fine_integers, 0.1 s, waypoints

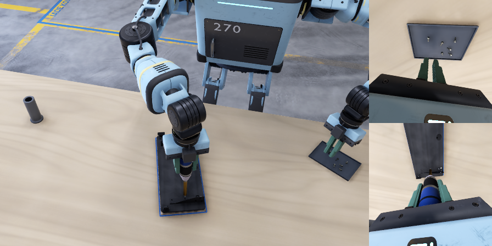R 622 -79 181, 0 0 -100, -44 90 0, 35. L 356 356 52, 21 -17 -96, 68 73 1, 12. Base. Camera 1185 43 959, -67 -15 -72, -23 97 1
62232,-7949,18146,7030,-30588,33,3520,35640,35570,5247,10508,26828,-1281,1169,0,0,0

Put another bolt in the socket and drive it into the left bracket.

62222,-7951,18262,6933,-30719,79,2522,35465,35933,4850,10121,27077,-1325,1169,0,-24,0
